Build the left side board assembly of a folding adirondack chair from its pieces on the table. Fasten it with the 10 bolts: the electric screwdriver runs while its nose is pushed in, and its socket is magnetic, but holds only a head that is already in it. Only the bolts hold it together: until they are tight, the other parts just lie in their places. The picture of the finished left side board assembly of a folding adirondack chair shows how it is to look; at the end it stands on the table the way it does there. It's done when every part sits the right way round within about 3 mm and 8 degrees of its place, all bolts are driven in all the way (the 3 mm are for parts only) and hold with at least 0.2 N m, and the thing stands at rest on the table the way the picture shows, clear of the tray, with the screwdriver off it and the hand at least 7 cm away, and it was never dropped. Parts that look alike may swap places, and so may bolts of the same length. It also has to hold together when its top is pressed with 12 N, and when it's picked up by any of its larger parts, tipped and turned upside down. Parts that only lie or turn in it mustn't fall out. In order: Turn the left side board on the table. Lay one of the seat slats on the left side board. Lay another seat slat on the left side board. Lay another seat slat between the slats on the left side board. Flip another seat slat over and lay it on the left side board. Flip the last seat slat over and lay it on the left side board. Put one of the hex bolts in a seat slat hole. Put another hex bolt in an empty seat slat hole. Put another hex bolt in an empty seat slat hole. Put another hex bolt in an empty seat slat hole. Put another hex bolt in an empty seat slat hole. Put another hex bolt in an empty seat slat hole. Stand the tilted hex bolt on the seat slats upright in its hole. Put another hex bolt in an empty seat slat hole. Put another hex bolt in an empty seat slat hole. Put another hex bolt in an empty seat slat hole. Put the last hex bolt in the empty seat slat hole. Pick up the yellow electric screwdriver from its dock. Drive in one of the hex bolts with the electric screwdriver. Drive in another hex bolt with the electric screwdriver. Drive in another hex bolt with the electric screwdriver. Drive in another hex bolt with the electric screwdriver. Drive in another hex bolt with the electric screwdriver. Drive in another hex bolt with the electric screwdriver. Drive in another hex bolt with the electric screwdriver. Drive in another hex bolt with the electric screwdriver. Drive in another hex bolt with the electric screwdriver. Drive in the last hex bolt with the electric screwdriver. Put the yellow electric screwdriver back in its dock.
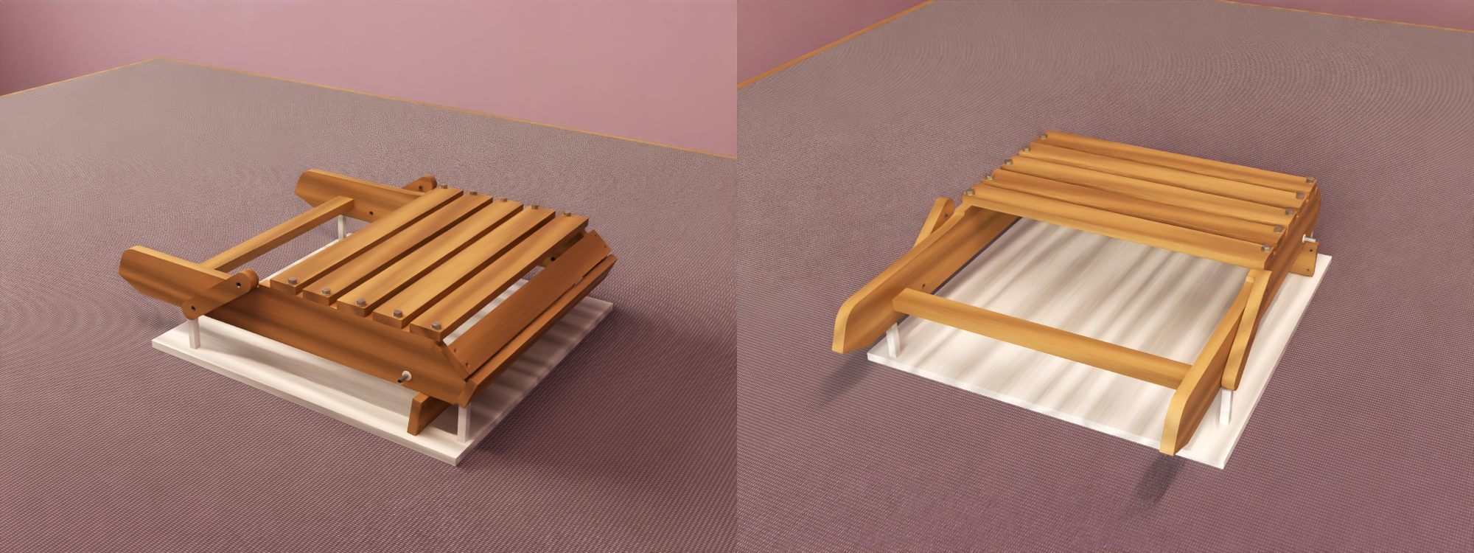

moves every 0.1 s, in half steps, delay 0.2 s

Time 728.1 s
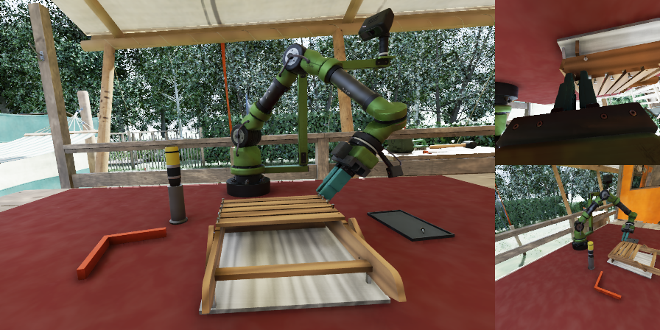C510 R541546382435576497504500400012e540457433

R503482499501496498500
R507474498501488496500
R511476497502474492500
R518484497504458489500
R524494497506444483500
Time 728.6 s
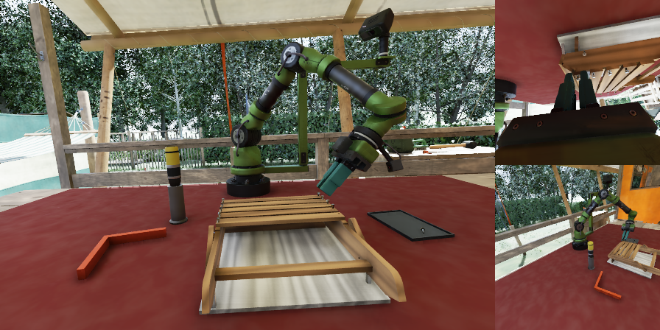C510 R542543382436577495508500400012e538455435

R530504497509432480500
R532508498511428480500
R534510498512428483500
R534510498516428484500
R534510498519426485500
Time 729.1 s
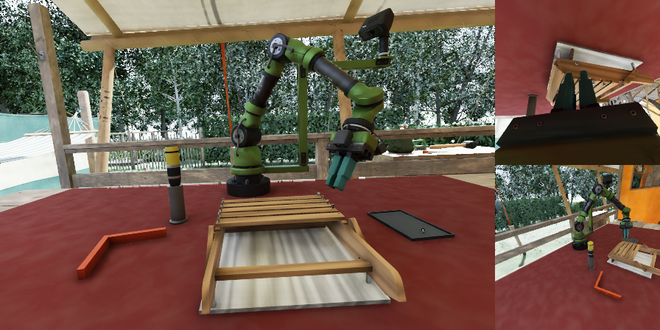C510 R548541381455585473553501415012e528446442

R534510498520426490500
R532510498521428492500
R535510497523428495500
R535512497522426497500
R534512498523426501500e481518450
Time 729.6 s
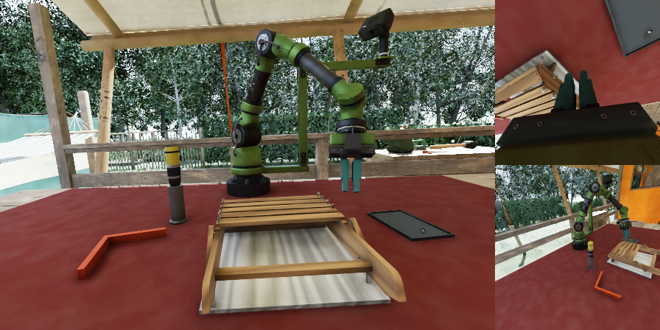C510 R557544381488594469595501469012e519443442

R535510497522426505500
R532510498521426507500
R534512498520426509500
R532512498519426512500
R532512498516424516500
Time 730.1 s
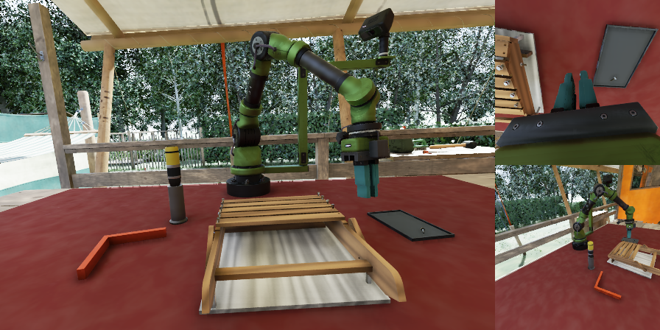C510 R568548380503599490590501543012e516448429

R535510497513424519500
R537510497510426520500
R534512498508428520500
R532512498506426521500
R531512495501426521500
